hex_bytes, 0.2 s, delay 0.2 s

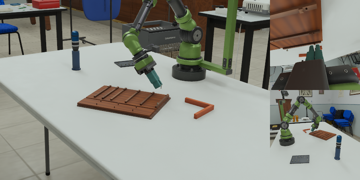R 104 532 1582, 54 81 -22, 39 -1 92, 6. Camera 598, 1 33 94, 100 -2 0

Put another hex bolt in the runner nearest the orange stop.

800800800800800800FFF
